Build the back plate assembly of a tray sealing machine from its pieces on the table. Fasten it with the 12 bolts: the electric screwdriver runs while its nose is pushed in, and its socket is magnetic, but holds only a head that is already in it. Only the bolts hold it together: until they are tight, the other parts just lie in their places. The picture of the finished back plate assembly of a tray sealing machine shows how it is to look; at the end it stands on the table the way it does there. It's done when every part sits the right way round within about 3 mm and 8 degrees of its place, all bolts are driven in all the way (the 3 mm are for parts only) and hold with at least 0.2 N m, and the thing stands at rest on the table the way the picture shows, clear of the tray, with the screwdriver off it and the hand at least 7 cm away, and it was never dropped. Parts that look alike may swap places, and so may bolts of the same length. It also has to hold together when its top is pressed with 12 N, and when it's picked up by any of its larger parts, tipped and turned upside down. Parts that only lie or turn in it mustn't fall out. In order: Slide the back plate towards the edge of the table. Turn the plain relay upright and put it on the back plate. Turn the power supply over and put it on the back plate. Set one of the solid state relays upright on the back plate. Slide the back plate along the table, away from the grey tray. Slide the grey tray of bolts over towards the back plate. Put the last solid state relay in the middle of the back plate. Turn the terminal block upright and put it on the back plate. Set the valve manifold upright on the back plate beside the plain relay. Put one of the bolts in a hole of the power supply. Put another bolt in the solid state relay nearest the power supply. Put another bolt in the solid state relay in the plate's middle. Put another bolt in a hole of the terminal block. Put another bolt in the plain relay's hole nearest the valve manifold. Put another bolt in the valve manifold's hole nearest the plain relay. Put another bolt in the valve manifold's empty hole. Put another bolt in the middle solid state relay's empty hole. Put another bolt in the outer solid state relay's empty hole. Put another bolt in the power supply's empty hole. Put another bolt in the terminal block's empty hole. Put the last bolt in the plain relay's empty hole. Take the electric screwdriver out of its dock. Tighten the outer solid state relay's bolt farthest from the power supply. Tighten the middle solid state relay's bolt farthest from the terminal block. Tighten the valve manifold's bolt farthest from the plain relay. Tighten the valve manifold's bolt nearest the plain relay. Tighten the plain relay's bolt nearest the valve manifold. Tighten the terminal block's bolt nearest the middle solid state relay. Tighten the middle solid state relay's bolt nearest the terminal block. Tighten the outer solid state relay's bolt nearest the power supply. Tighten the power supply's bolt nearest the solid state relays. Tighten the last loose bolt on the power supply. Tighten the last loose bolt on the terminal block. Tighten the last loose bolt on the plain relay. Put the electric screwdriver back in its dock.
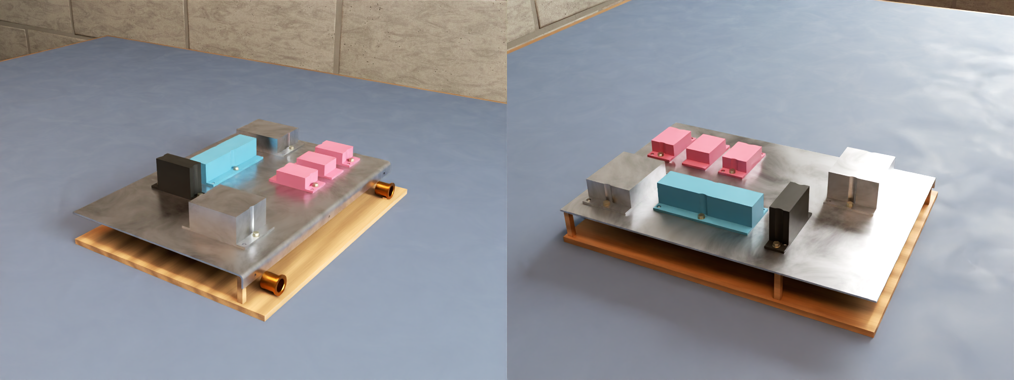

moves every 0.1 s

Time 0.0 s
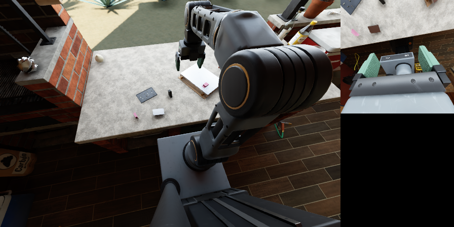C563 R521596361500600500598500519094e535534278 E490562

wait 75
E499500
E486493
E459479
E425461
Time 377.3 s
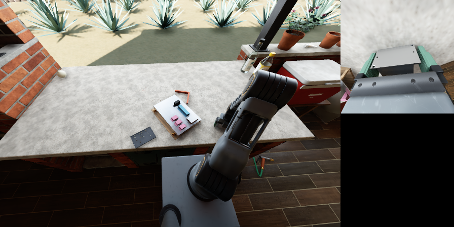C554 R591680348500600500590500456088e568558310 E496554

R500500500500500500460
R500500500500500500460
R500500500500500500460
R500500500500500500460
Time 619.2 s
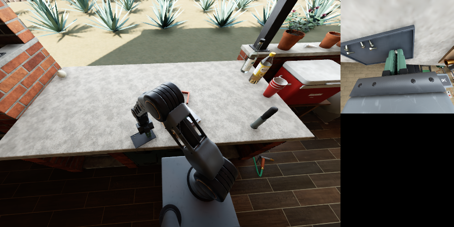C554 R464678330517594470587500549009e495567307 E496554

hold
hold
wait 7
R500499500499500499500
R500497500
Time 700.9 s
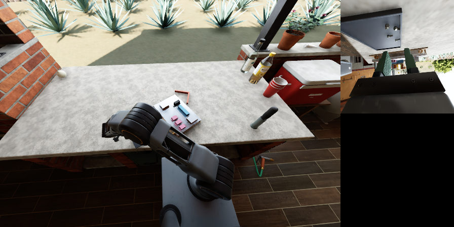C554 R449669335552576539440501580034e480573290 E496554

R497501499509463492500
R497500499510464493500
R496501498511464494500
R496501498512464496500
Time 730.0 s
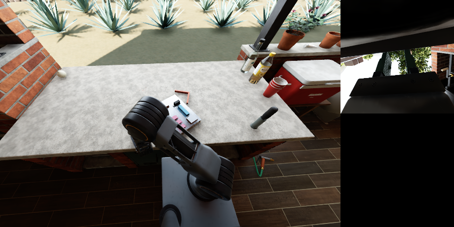C554 R449672339463547580409500458034e485566290 E496554

R500503500500497500500
R500503500500497500500
R500503500
R500503501500499500500
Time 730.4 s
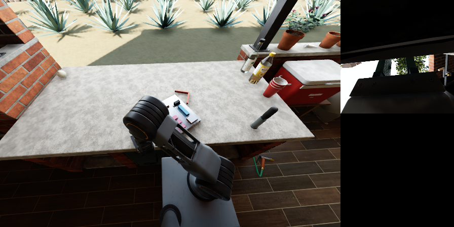C554 R449673339460547578411501454034e484567292 E496554

R500504501
R500504500
R500503500
R500502500
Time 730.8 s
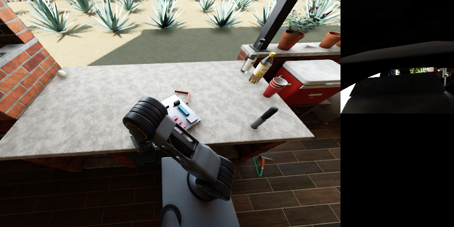C554 R449675339459547578411501454012e484569292 E496554

R501502500
R500502500
R500502500
R500500500
hold
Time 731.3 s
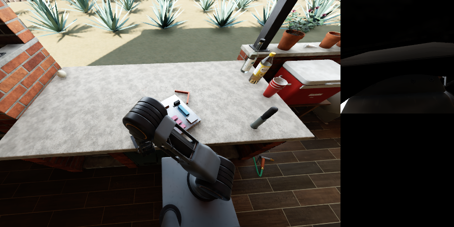C554 R449676339459547578411500454012e483569292 E496554

hold
hold
hold
hold
R500500500500500500488
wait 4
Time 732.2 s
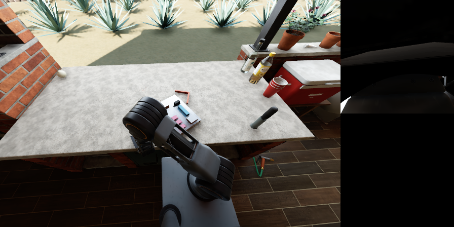C554 R449676339459547578411501454006e483569292 E496554

hold
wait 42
R500498500
R500495500
R500488500498503500500
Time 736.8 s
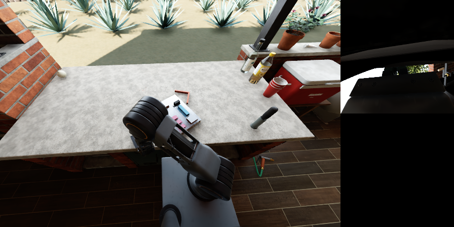C554 R449674339460548578411501454006e484568292 E496554

R500479501496506499500
R501470502494511497500
R502463502492515496500
R505463503489518496500
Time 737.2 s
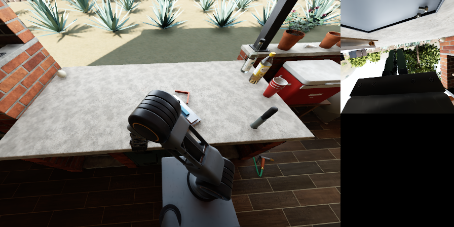C554 R450660340476557579404501471006e492557286 E496554

R513469505487521497500
R523479507486522498500
R533489510485523499500
R541496512484524500500
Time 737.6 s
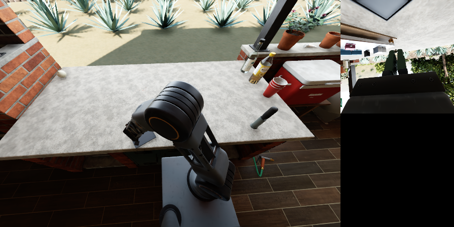C554 R461653343503573568400500504006e503549284 E496554

R546500513484524502500
R548501513485524503500
R549501512485524504500
R548501512486524505500
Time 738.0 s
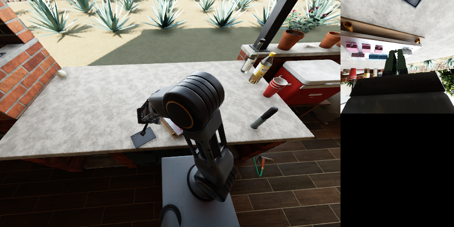C554 R482653349518587545408499539006e512546288 E496554

R548502512486524506500
R547502512487522507500
R546501511489519507500
R545501511492514506500
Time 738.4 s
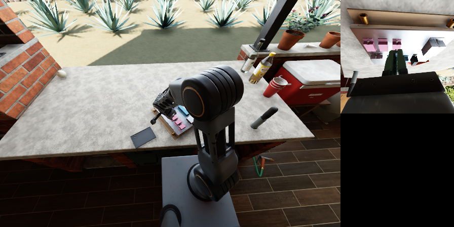C554 R502654354519596522424500565006e521544293 E496554

R545501511494509505500
R545501510495506505500
R545501510495505504500
R545501511495505504500
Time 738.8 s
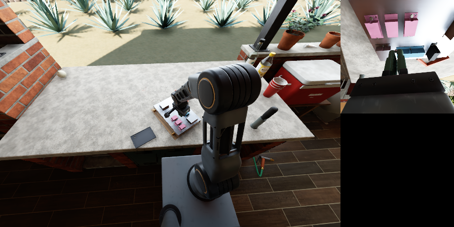C554 R519654358514598514430500571006e530544296 E496554

R546501511495504504500
R546501511496504504500
R545502511496504505500
R539506510496504505500
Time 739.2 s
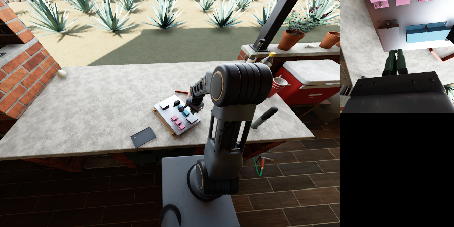C554 R541655364506600505435500576006e538545300 E496554

R532514508495505505500
R521521505495505505500
R512525502496504505500
R505523500498503504500
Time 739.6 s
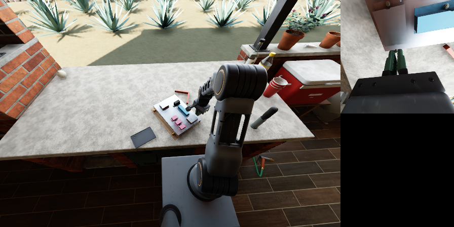C554 R549664365498600498440500580006e544551309 E496554

R501515501
R500508501
hold
hold
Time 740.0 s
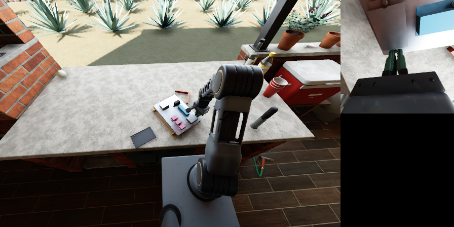C554 R549668366497600498441500581006e545553312 E496554

hold
R500500500499500500500
hold
hold
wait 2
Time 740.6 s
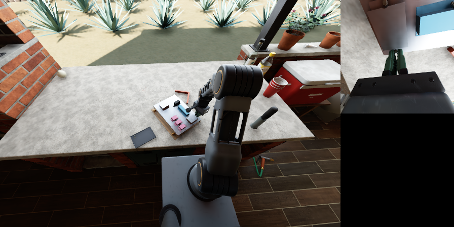C554 R549668366497600498441500581006e545553312 E496554

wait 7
R499500499
R498501499
R497503499
R498504499
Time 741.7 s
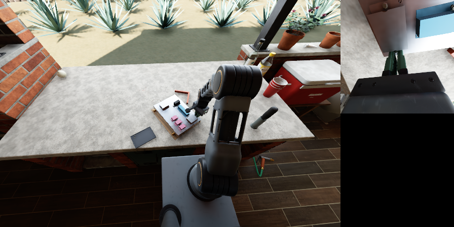C554 R548668365497600497441501581006e545554312 E496554

R499504500
R500503500
R500502500
R500502500
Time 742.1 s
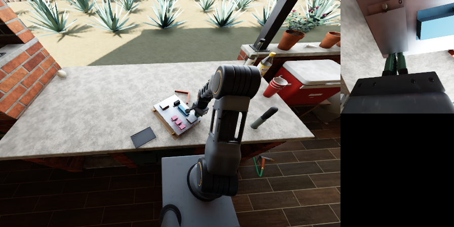C554 R548670365497600498441500581006e545554313 E496554

R500503500
hold
R500501500
R500501500
